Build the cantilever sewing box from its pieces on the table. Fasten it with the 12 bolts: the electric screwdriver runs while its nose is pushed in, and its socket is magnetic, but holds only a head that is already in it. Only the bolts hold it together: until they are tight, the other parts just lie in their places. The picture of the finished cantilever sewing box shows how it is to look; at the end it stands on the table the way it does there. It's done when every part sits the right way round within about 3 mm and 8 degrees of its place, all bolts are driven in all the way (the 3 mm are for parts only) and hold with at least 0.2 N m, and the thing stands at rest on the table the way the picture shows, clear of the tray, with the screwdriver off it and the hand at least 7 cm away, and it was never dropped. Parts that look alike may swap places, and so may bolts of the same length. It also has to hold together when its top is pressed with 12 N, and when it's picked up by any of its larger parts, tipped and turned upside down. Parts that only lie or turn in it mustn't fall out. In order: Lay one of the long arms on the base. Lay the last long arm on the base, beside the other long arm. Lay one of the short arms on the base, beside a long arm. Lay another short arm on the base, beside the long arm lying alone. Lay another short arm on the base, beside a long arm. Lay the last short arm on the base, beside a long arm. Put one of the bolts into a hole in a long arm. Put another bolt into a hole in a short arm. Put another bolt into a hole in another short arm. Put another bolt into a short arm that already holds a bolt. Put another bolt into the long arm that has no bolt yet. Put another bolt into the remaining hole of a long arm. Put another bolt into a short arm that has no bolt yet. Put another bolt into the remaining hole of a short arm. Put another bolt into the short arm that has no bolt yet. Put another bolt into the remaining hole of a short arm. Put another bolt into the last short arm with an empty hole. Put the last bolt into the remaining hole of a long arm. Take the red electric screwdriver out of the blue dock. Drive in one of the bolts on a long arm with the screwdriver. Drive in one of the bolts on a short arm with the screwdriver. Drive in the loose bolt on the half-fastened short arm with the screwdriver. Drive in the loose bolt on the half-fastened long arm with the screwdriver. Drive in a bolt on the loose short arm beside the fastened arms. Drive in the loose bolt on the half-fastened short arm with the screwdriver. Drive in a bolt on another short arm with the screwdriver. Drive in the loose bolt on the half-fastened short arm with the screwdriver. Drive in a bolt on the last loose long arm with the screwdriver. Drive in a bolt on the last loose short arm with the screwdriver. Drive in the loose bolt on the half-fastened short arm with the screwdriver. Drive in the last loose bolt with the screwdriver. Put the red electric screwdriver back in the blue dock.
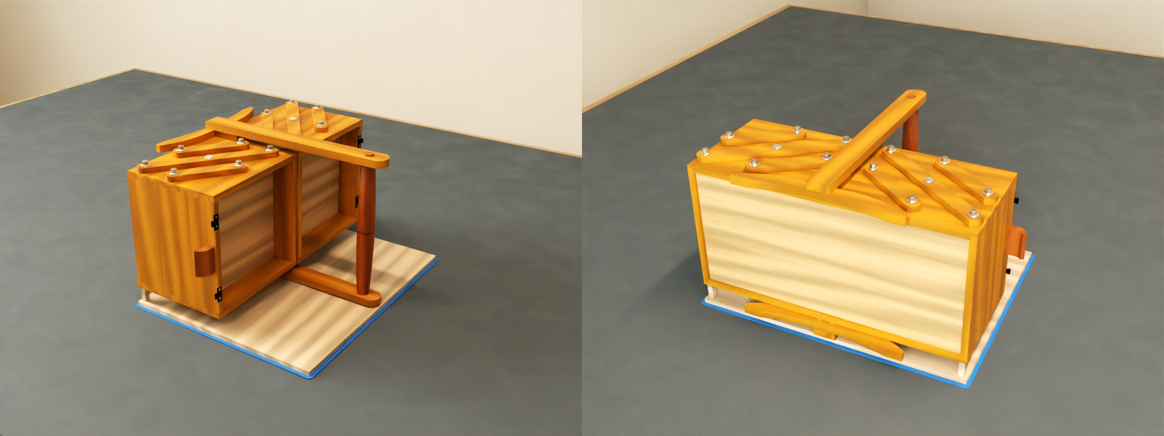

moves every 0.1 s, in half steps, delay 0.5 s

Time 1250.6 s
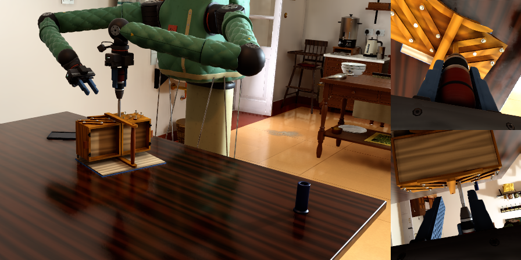C516 R395603728560556443569500573033e311542872 L427589698500600500561500579035e550551673

hold
hold
hold
hold
hold
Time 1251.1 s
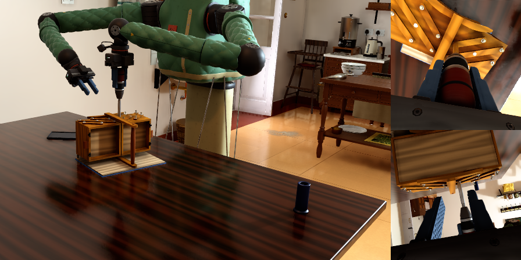C516 R395603728560556443569500573033e311541872 L427589698500600500561500579035e550551673

hold
hold
hold
hold
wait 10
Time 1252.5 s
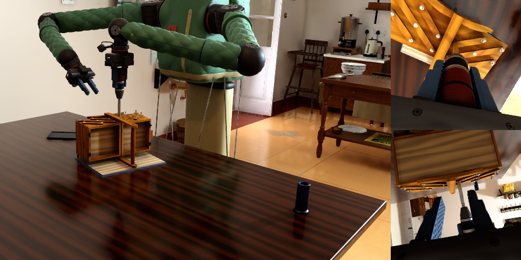C516 R395603728560556443569500573033e311541872 L427589698500600500561500579035e550551673

hold
hold
hold
hold
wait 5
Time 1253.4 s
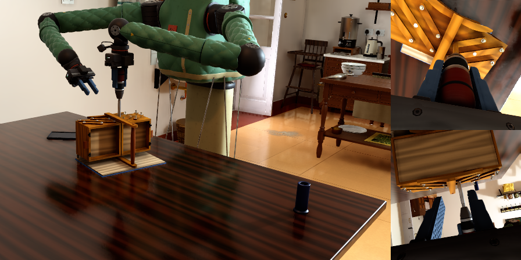C516 R395603728560556443569500573033e311541872 L427589698500600500561500579035e550551673

hold
hold
hold
hold
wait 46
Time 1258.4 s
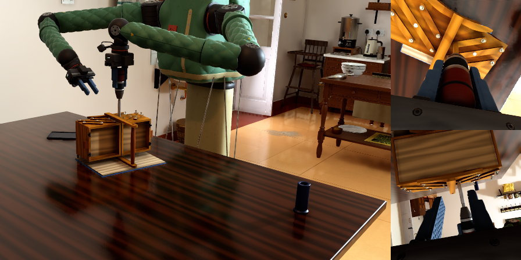C516 R395603728560556443569500573033e311541872 L427589698500600500561500579035e550551673

hold
hold
hold
hold
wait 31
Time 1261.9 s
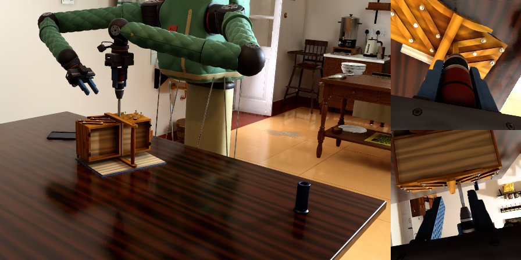C516 R395603728560556443569500573033e311541872 L427589698500600500561500579035e550551673

hold
hold
hold
hold
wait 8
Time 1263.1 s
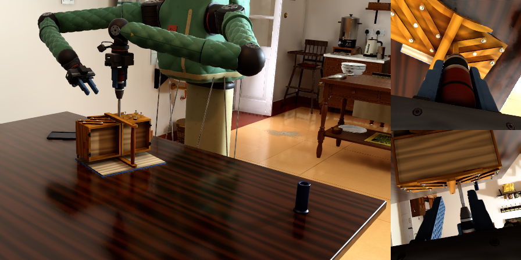C516 R395603728560556443569500573033e311541872 L427589698500600500561500579035e550551673

hold
hold
hold
hold
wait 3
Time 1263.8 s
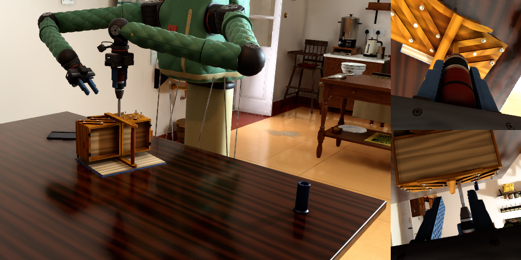C516 R395603728560556443569500573033e311541872 L427589698500600500561500579035e550551673

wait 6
L502490504
L505476505
L511468523e494486497
L519460544
L523468558
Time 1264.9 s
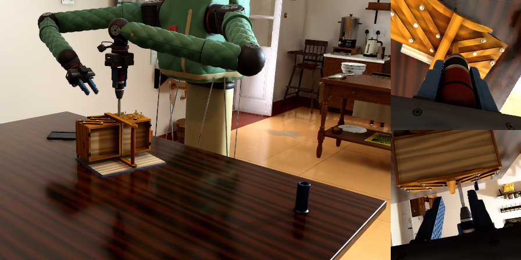C516 R395603728560556443569500573033e311541872 L427589698500600500561500579035e550551673

L521482558
L518492548
L512498535
L508498519
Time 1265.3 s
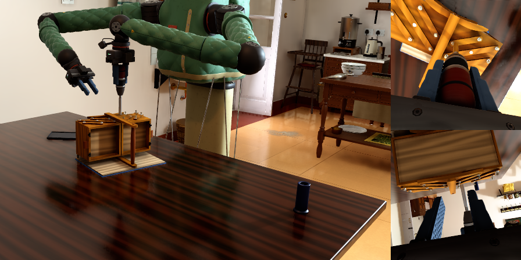C516 R395603728560556443569500573033e311541872 L428585701500600500561500579035e550550673

hold
hold
L502496502
hold
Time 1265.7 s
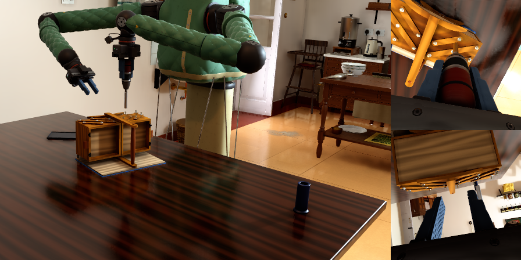C516 R395602728560556443569500573033e311541872 L432582712499600500561500579035e550549673

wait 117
L498500504
L493508507
L493512507
L497508504
L500502502
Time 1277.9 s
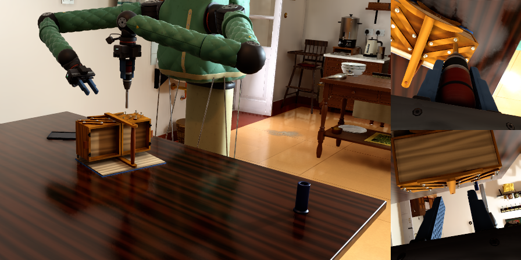C516 R395603728560556443569500573033e311541872 L433582713500600500561500579035e550549673

L502500500
L502502500
hold
L502498502
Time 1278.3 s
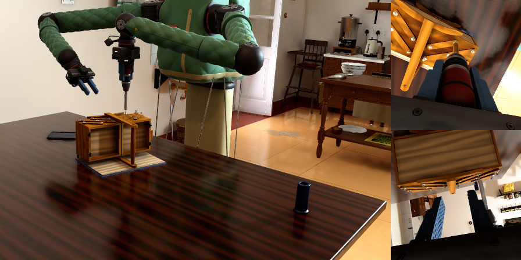C516 R395603728560556443569500573033e311541872 L431585714500600500561500579035e548551673

L504498500
hold
L504498500
hold
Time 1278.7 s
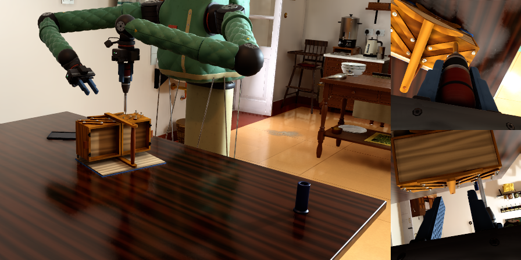C516 R395603728560556443569500573033e311541872 L431586714500600500561500579035e549551673

L504500500
hold
hold
L502502502
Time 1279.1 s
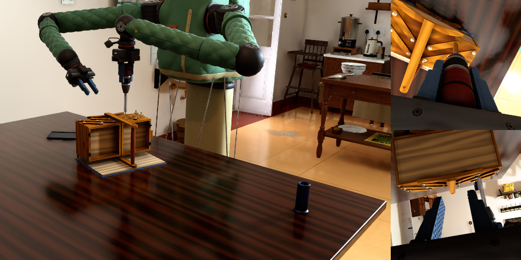C516 R395603728560556443569500573033e311541872 L431586714499600501561500579035e549551673

hold
hold
L502498502
hold
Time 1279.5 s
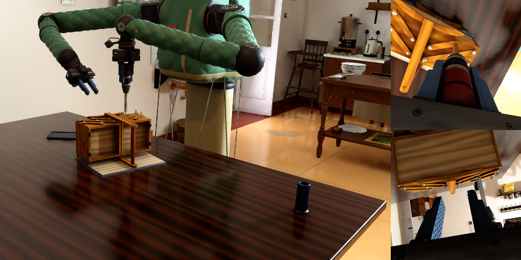C516 R395603728560556443569500573033e311541872 L432586713499600500561500579035e549552673

hold
hold
hold
hold
hold
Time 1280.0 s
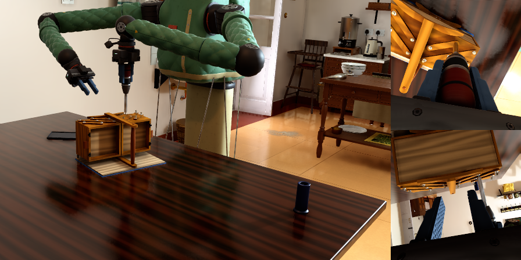C516 R395603728560556443569500573033e311542872 L431587713499600501561500579035e549552673

hold
L502500502
L502502502
L504502502
L504502500
L504502500
hold
L504504502
L504504503
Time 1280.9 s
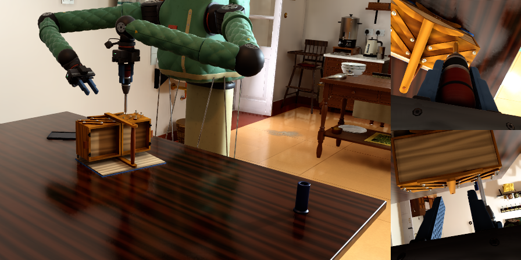C516 R395603728560556443569500573033e311542872 L431587714500600500561500579035e549552673

L504502503
hold
L502502504
hold
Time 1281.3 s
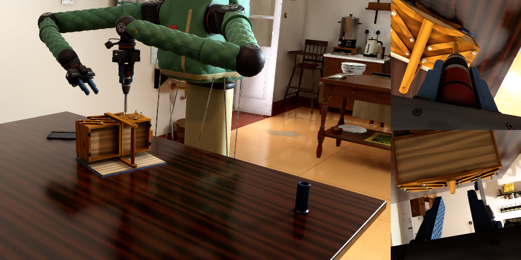C516 R395603728560556443569500573033e311542872 L432587713499600501561500579035e550552673

L500502502
L500502500
L502504500
hold
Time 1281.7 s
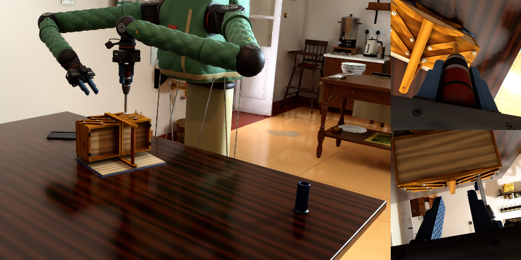C516 R395603728560556443569500573033e311542872 L432587714499600500561501579035e550552673

L504502500
hold
hold
L502504502
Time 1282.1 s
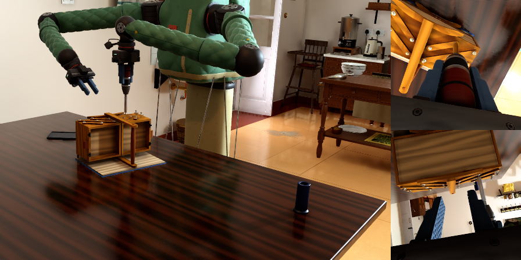C516 R395603728560556443569500573033e311542872 L431587714500600500561500579035e549552673

hold
hold
hold
hold
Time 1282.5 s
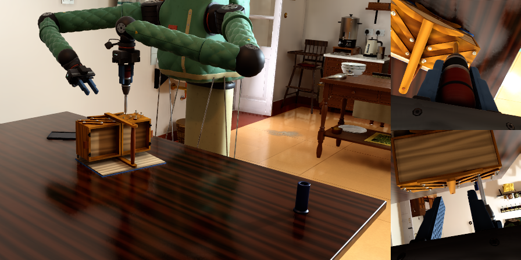C516 R395603728560556443569500573033e311542872 L432587713499600501561500579035e549552674

hold
L504504502
hold
hold
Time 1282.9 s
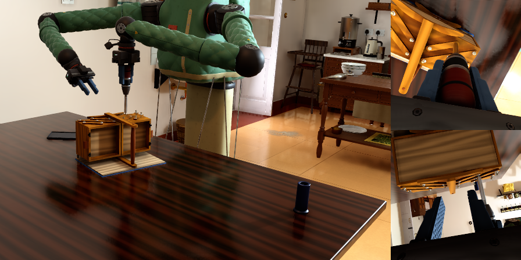C516 R395603728560556443569500573033e311542872 L431588713500600500561500579035e549552674

hold
L502504502
hold
hold
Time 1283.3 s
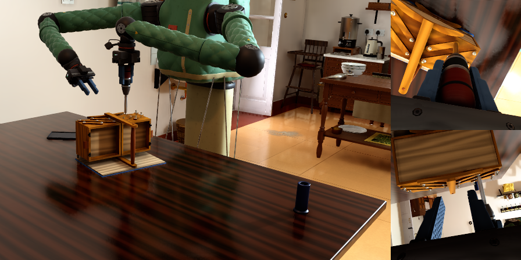C516 R395603728560556443569500573033e311542872 L432588714499600500561500579035e549552674

hold
L502504502
hold
hold
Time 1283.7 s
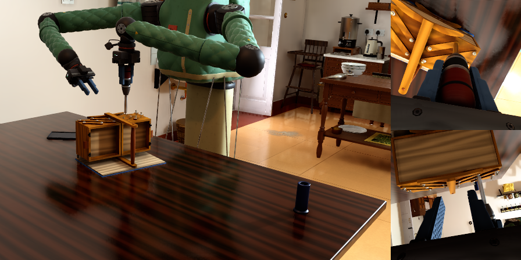C516 R395603728560556443569500573033e311542872 L432588714499600500561500579035e549553674

hold
hold
hold
hold
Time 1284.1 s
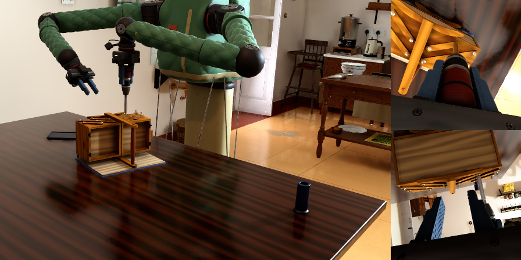C516 R395603728560556443569500573033e311542872 L431588714499600500561500579035e549553674

hold
L502504500
hold
hold
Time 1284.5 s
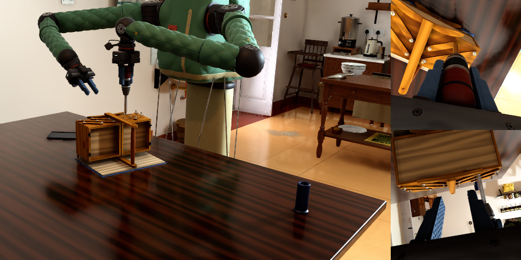C516 R395603728560556443569500573033e311542872 L431588714500600500561500579035e549553674

hold
L504502500
hold
hold
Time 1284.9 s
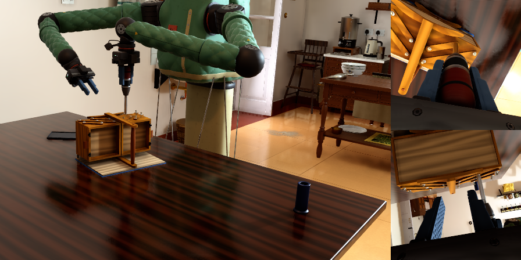C516 R395603728560556443569500573033e311542872 L431589713500600501561500579035e549553674

L504504502
hold
hold
L502502502
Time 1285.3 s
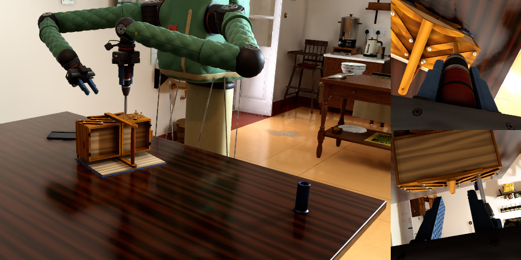C516 R395603728560556443569500573033e311542872 L432589713499600501561500579035e549553674

L502504502
hold
hold
hold
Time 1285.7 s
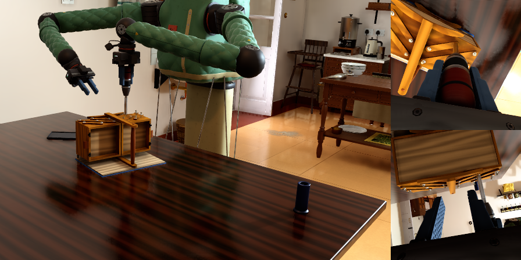C516 R395603728560556443569500573033e311542872 L432589713499600501561500580035e550553674

hold
hold
hold
hold
